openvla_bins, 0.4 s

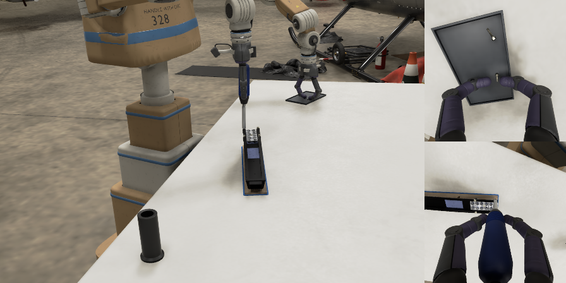R 92 -143 1382, 7 93 37, 4 -37 93, 26, tips 0 -21 146, 0 21 146. L 375 -165 1862, 6 93 37, 61 26 -75, 13, tips 0 15 130, 0 -14 131. Base. Camera 558, -6 -93 -37

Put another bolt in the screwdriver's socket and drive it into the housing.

128 114 123 128 128 128 22 128 128 128 128 128 128 128 128 128 128 128 128 27 128 128 128 128 128 128 128 128 128
